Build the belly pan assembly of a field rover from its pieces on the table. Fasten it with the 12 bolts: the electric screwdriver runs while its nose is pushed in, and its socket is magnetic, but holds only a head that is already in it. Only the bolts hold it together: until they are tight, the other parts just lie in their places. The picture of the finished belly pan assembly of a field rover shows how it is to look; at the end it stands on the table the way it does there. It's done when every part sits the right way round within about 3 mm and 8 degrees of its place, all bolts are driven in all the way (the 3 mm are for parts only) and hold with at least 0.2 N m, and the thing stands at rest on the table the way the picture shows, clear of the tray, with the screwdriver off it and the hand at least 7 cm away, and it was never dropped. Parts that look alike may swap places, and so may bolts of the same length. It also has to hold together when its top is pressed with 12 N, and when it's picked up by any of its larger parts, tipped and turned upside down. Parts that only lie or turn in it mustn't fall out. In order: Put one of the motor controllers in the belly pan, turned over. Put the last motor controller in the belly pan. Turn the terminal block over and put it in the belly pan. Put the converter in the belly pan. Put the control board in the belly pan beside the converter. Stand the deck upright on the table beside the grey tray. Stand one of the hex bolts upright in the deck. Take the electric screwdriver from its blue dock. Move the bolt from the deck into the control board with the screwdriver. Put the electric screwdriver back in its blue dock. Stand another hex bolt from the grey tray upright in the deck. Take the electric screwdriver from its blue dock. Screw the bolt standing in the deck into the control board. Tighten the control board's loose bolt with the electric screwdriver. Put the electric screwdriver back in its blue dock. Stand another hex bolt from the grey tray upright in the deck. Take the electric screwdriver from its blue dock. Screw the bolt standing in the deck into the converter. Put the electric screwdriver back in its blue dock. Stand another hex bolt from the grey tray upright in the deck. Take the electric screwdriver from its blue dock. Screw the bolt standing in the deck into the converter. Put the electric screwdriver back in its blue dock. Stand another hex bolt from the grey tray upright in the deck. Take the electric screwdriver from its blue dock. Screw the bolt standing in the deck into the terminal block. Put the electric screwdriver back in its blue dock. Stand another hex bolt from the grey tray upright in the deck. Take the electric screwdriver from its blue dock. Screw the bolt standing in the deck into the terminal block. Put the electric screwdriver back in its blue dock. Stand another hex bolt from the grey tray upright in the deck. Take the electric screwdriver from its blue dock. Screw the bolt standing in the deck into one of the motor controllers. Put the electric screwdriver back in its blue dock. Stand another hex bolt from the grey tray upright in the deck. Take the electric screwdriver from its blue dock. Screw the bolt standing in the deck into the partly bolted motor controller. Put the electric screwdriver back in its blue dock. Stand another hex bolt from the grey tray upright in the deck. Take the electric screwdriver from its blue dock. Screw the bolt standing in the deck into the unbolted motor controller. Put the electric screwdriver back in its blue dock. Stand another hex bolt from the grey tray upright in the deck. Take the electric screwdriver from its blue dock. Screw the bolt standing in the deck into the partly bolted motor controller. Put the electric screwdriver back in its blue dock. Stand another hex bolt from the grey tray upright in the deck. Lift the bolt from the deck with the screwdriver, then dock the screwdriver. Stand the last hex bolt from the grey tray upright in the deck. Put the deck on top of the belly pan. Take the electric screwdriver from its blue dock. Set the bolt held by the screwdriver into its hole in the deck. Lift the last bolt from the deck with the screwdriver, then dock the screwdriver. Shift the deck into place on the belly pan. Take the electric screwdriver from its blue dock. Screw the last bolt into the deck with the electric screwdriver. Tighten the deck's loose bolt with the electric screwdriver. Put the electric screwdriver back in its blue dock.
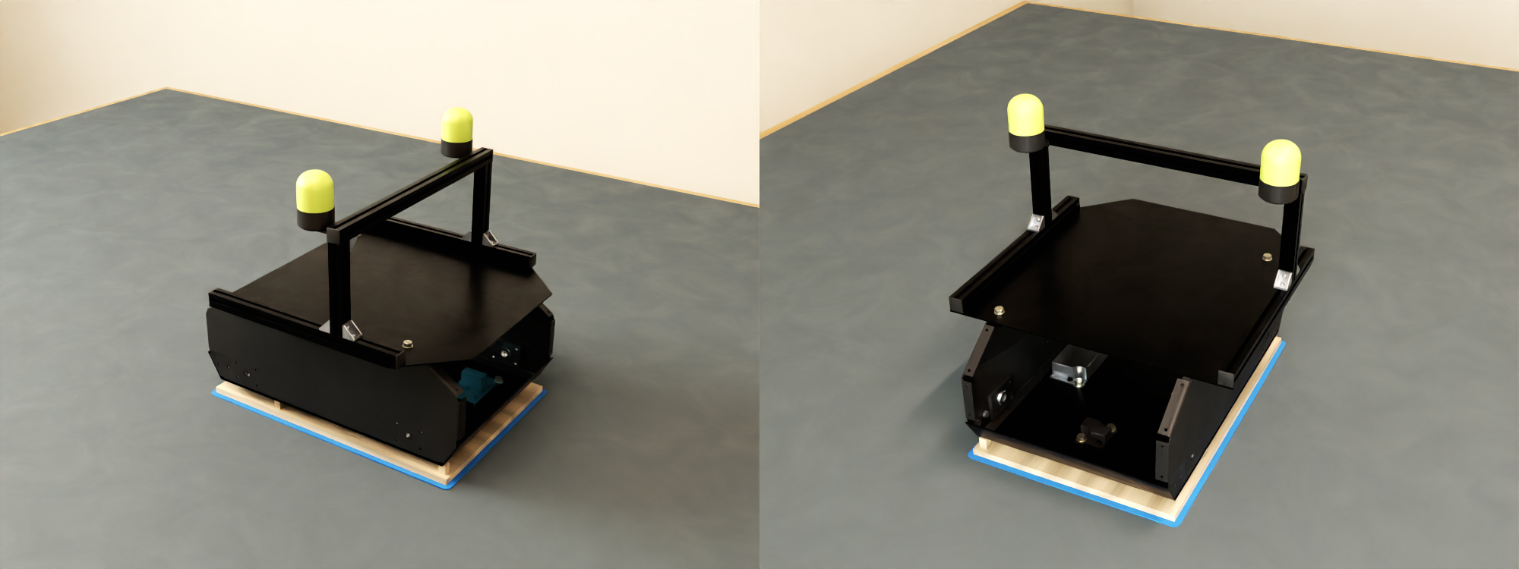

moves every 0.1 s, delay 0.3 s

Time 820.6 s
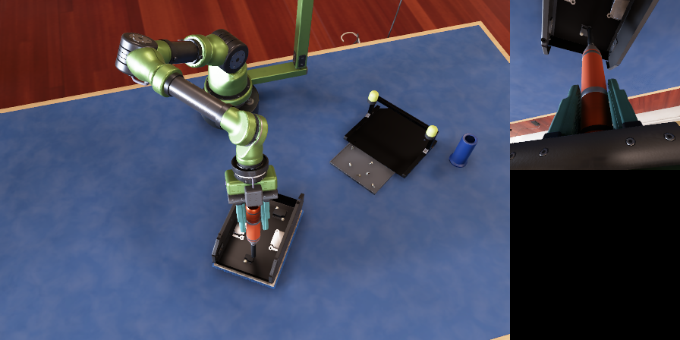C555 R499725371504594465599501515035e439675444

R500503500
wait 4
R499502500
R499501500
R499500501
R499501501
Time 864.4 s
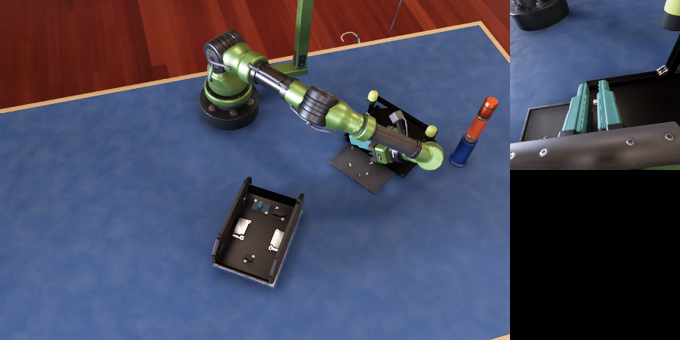C555 R567765463434544561568500573013e535707438

R499491499500500500523
R499493499
R500496500
hold
hold
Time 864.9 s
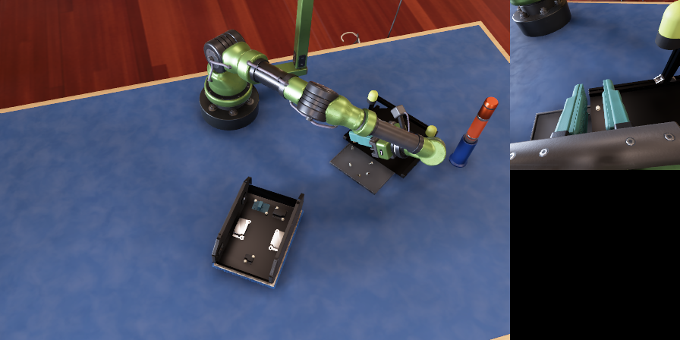C555 R567760463434544561568500573031e534703438

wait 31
R500497500
R500491500500499499500
R500483501498499497504
R500472502496498495500e490477498
R501463502494497493500
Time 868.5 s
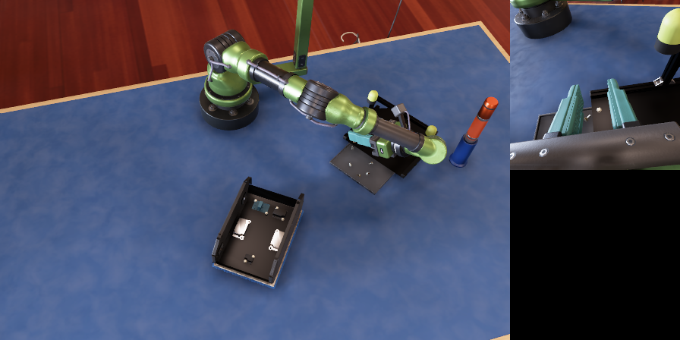C555 R567758463434544561568500573034e534702439

R503458501492496491500
R506457500491496490500
R508457500491496489500e490466513
R510458499490495487500
R513460496489494486500
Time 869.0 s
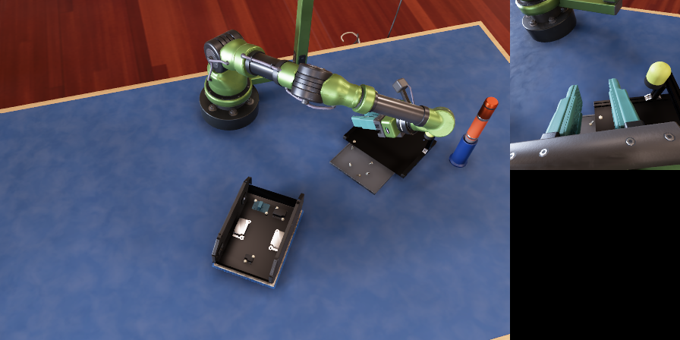C555 R567742463437557553564500576038e529688440

R519462496489494485504
R526465495488493483500
R532468493488493481500
R537470491488493480500e507494516
R540474488488493479504
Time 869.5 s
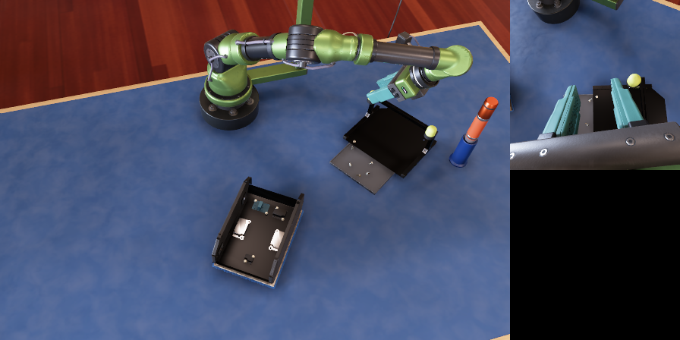C555 R574719462450580534557500582042e525671449

R543479487489492478500
R546485488489492478500
R549493488490493479500
R550500488492494480504
R550505488493494481500
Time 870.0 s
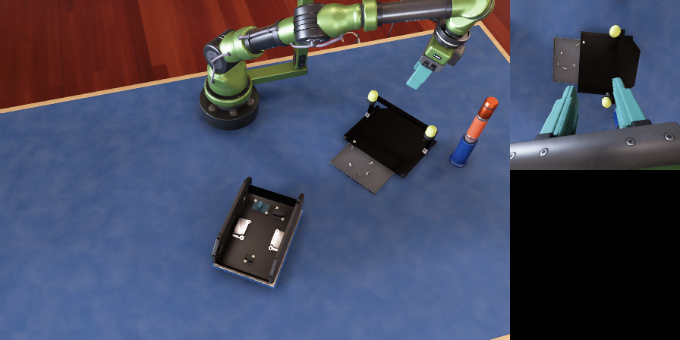C555 R594703457483598509544500590046e530667459

R548509488494495483500
R544513489495496485500
R538514491496496487500
R528511494497497490500
R518507496498498494505
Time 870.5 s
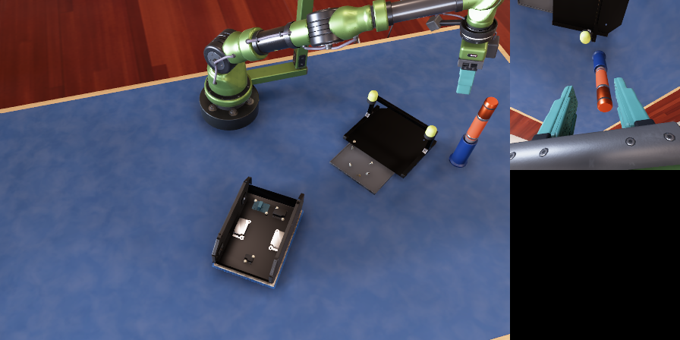C555 R621703451518598494533500594050e538674463

hold
hold
R501501500
R501501500500500500497
R500501500
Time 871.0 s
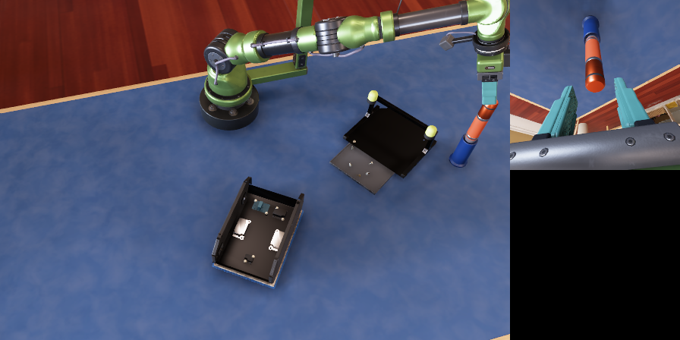C555 R633707448532594490528500596050e542679464

hold
hold
hold
hold
hold
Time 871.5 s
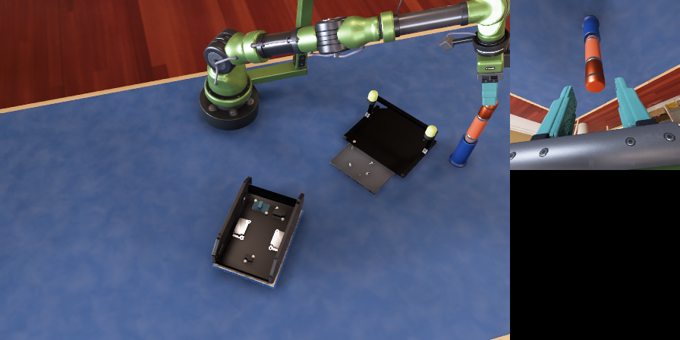C555 R633707448533594490528500596052e542679464

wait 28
R502507499
R505517498e501509491
R508529498501500500500
R511536497
R510535497
R507529498
R503521498
R501515499
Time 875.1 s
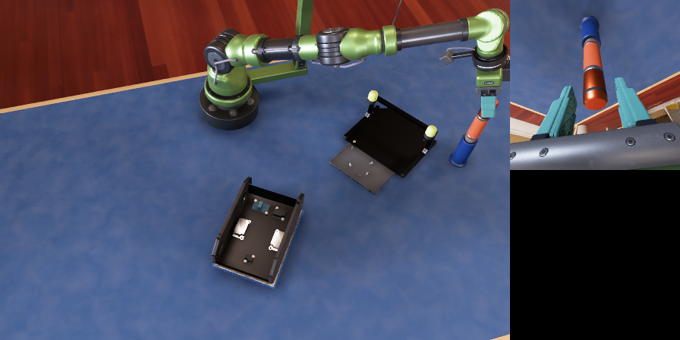C555 R637719446532594491528500596052e543685460

R500508500
hold
hold
R500499500500500500460
R500500500500500500460
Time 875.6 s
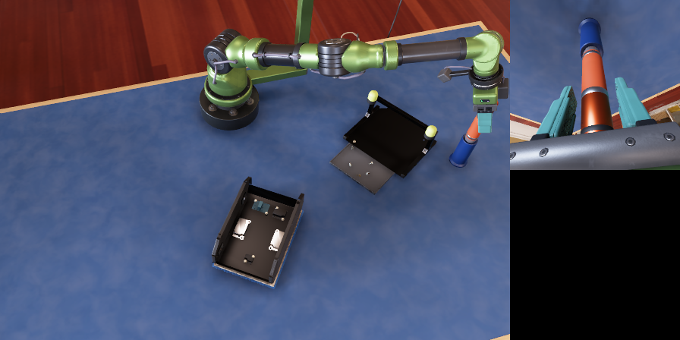C555 R639730446533594491528500596052e544689457

R500500500500500500460
R500500500500500500460
R500500500500500500490
R500500500500500500490
R500500500500500500490
hold
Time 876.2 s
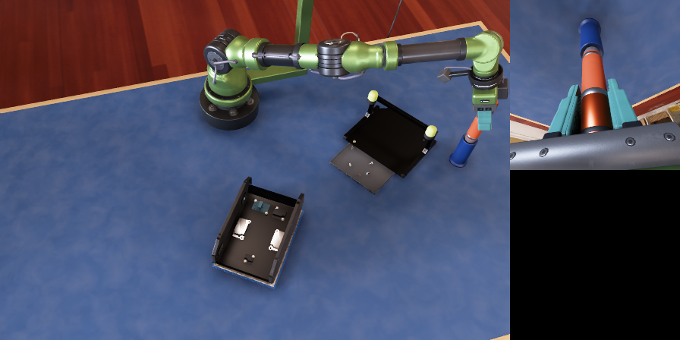C555 R639730446533594491529500596035e543689457

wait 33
R501497500
R501494500
R501488500499501499500
R500481500
R498476501498500498500
R496474503498500496500
R494471502498500495500
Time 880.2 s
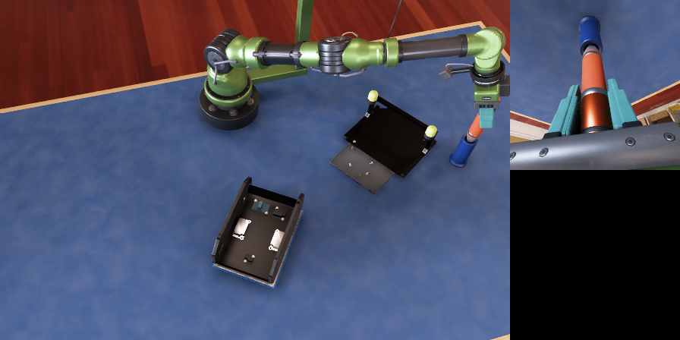C555 R639727446533594490529500596035e544688459

R493469502499500495500e486485492
R492467502499500496500
R491466503499500497500
R485467508500501496500
R478471513500501494500
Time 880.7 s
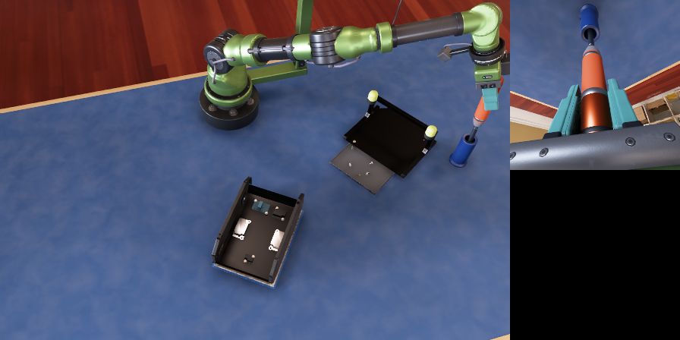C555 R636711447540591487529501596035e539680457

R471478517499501492500
R465485520498502491500e452477478
R462494523499502490500
R461503524499502490500
R462512523498502491500
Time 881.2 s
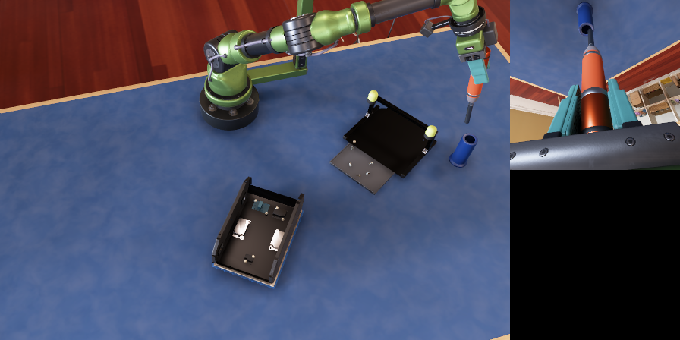C555 R625696453550585484531499595035e524668452

R464519520498502492500e464495490
R466520510499501494500
R467517499500501496500
R466513488
R464510482501500503500
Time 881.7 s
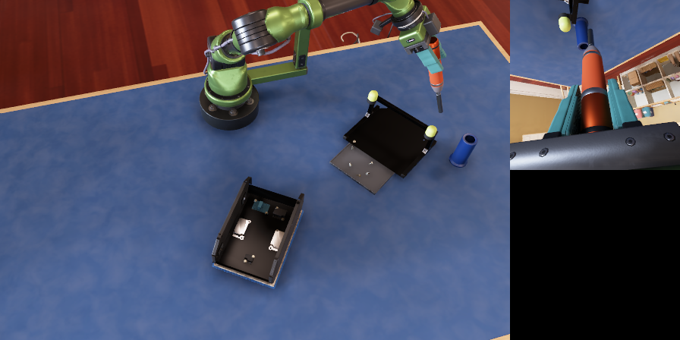C555 R604702465564574479534497594035e499660444

R459511485502500509500e469509489
R454515492504500514500
R452519498504500517500
R452522501504500518500
R457522502504500516500
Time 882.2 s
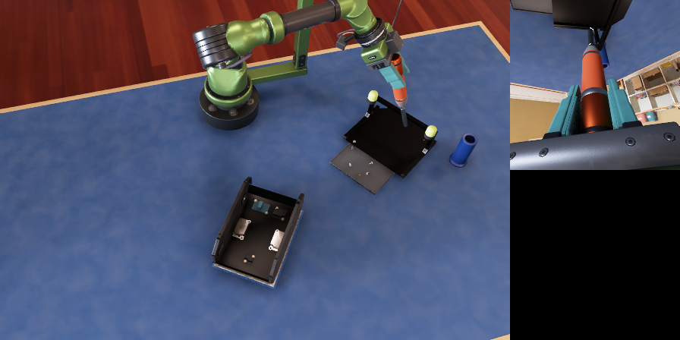C555 R583709459559578480535497594035e480663437

R465521502504499514500e488506497
R477517502502499509500
R488511501501500505500
R496505500
hold
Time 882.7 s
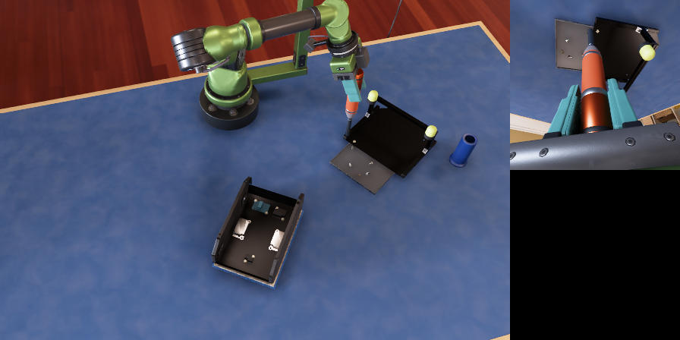C555 R560721459535593486535501594035e469665437

hold
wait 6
R501500500
R507502501
R513504502
R518505502
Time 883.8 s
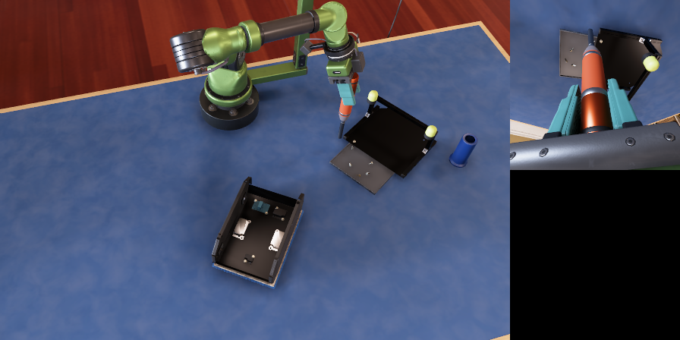C555 R559723459532594487535501594035e469666436

R521505502
R519505501
R514505501e516502498
R508504500
R502502500
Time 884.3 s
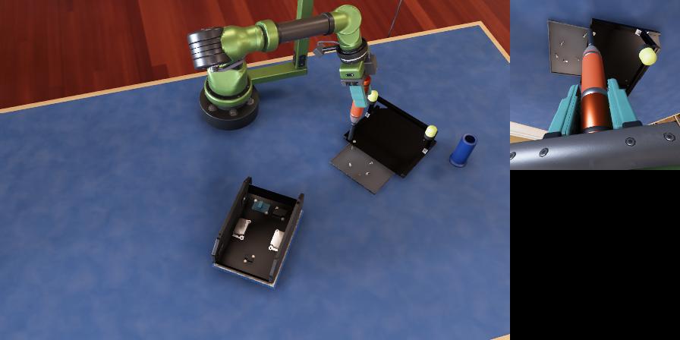C555 R567726460532594487535501594035e477664437

hold
hold
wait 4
R499500500
hold
R499501501
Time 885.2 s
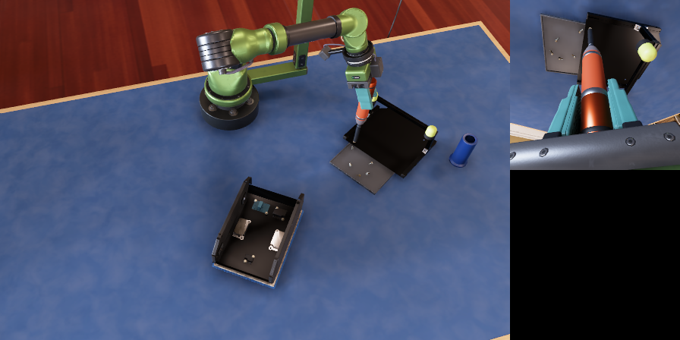C555 R570728460532594487535501594035e481665436

R499502501
R500502500
R500503500
R500504500
hold
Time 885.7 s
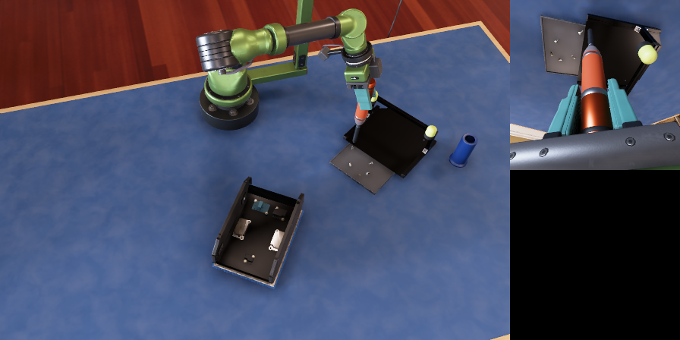C555 R570729461532594487535501594035e481665436

R500503499
R500504499
R500503499
hold
hold
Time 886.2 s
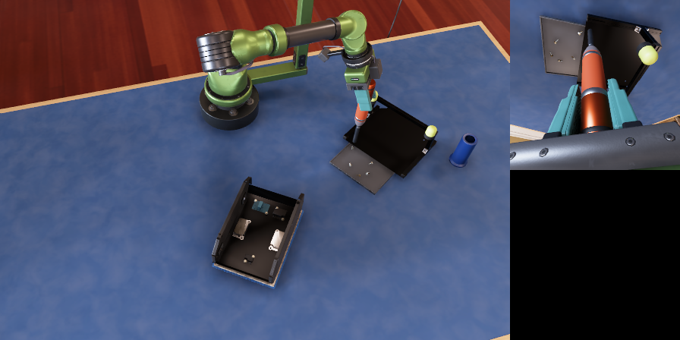C555 R570729460532594487535501594035e481665436

R500502500
R500502501
R499502501
R498503500
hold
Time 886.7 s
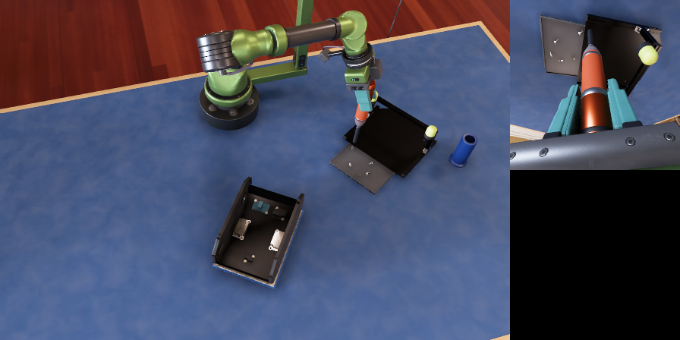C555 R570729460532594487535501594035e482665435

R498502499
hold
R499503499
hold
R500503500
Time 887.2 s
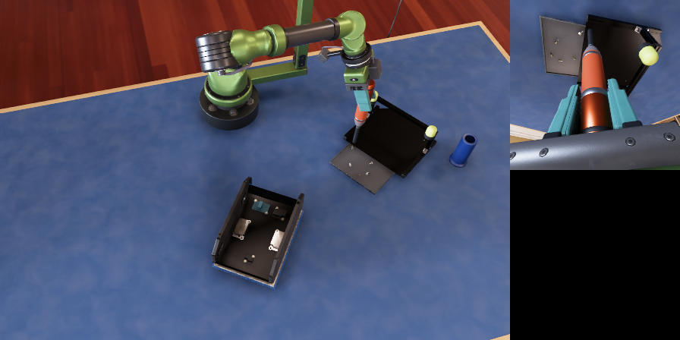C555 R570729460533593487535501594034e481665435

R500503501
R500501501
R499497501
R499494501
R500491500
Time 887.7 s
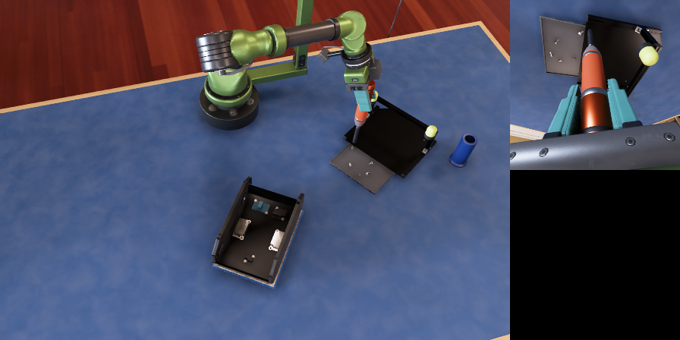C555 R570730460533594487535501594034e481665435

R496489500
R487489499
R479490499
R473491498e472505499
R477494499
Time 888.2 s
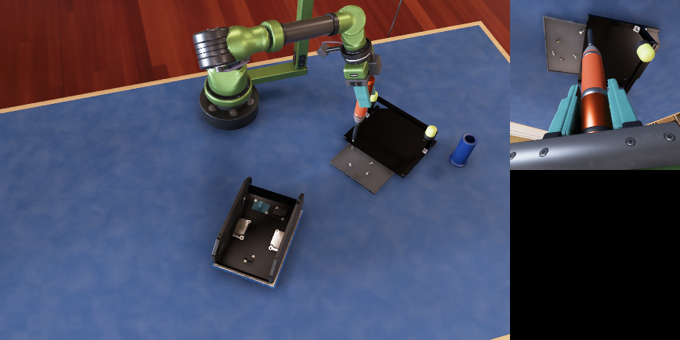C555 R568726461532594487535501594034e480664436

R489497500
hold
hold
hold
hold
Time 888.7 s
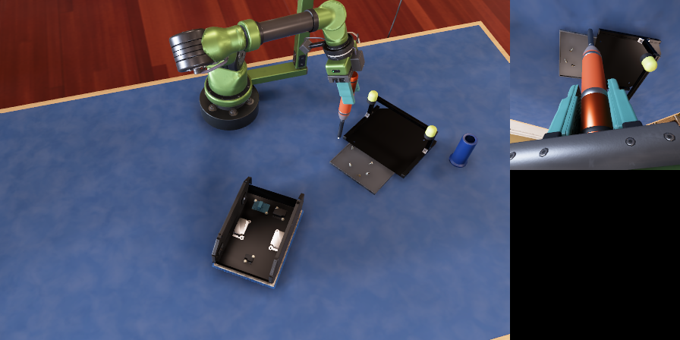C555 R558723460532594487535501594034e468665437

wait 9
R500498499
R499493498
R498486496500501500500
R497478488500504500500
R495473478500507500500
R492472470500510500500
R490473464500512500500
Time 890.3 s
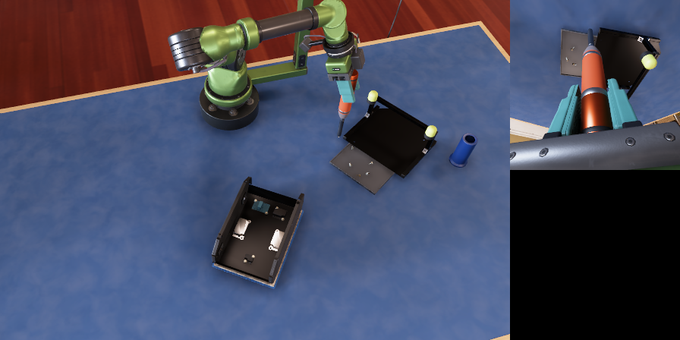C555 R558720459532594487536501593034e468665437

R488475461499513500500e487497508
R486478459499513500500
R484481458500513499500
R482483458500514499500
R480485458500514500500
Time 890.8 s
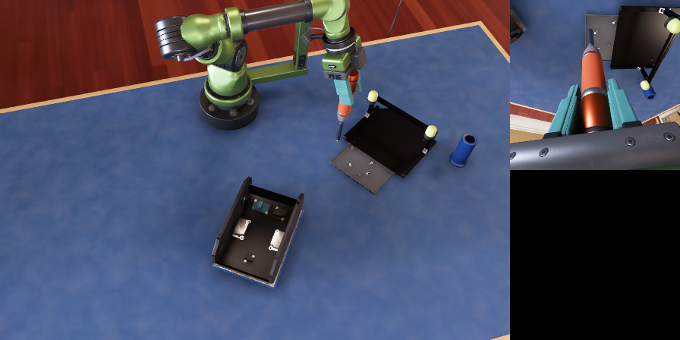C555 R553705442529594481553501585034e460662442

R478488459500514501500
R477490460499514500500
R475491460499514500500e493500504
R473493460500514500500
R471496460500513500500
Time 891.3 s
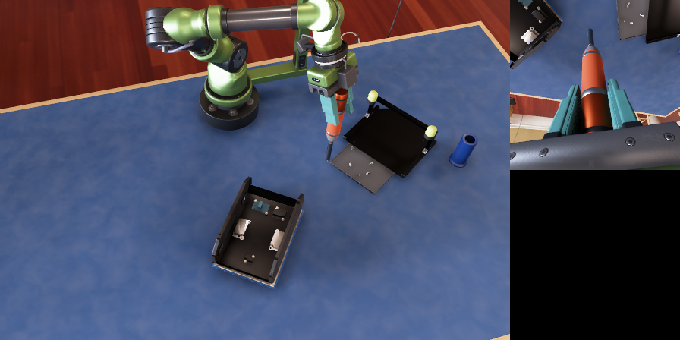C555 R543697419523594475573501569034e455660447

R470500461499513500500
R470503463499513500500e493504499
R469506464500514500500
R469510466500513500500
R471515469500511500500
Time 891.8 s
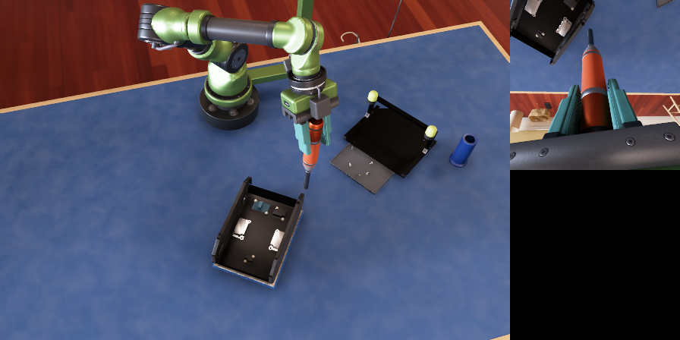C555 R527695397516594469588501548034e451660449

R476520475500509500500
R484528484500506500500e489515492
R492534492500503500500
R497536497
R499532499
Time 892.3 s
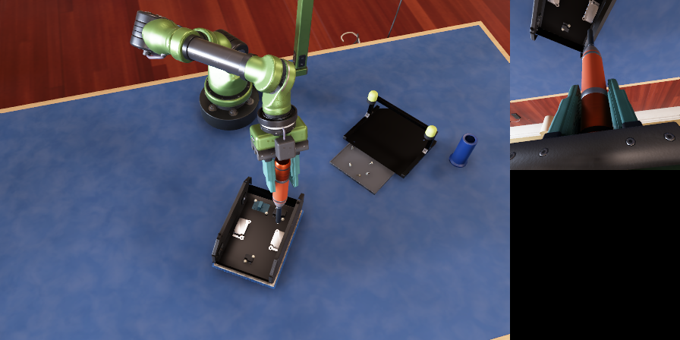C555 R512702380509594466596501527034e448664447

R500524501500500500500
R500514502e495508496
R500506501
hold
hold
